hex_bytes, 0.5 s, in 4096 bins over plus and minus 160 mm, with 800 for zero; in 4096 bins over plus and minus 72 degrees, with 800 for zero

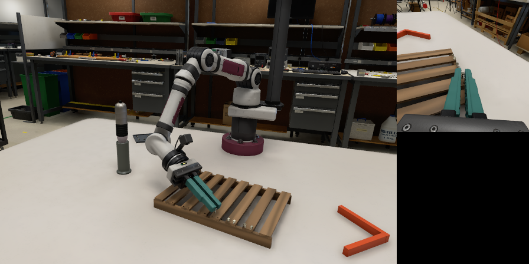R 47 370 591, 62 36 -70, -75 3 -66, 6. Camera 428, 1 31 95, 100 -3 0

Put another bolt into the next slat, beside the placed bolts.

7C37F187981B812807EDE
